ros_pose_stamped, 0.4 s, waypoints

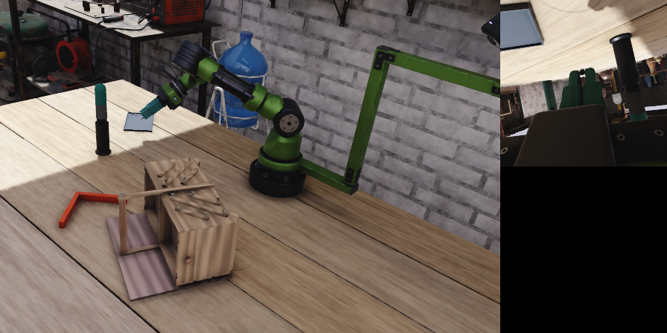R 114 -472 87, 72 -35 -60, 48 88 6, 6. Camera 1016 626 708, -71 -51 -49, -63 77 12
pose: {position: {x: 0.1140, y: -0.4721, z: 0.0873}, orientation: {x: 0.233, y: 0.863, z: -0.085, w: 0.441}}
gripper: {position: 0.0061}

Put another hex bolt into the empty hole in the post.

pose: {position: {x: 0.1682, y: -0.3956, z: 0.1266}, orientation: {x: 0.048, y: 0.911, z: 0.030, w: 0.409}}
gripper: {position: 0.0001}
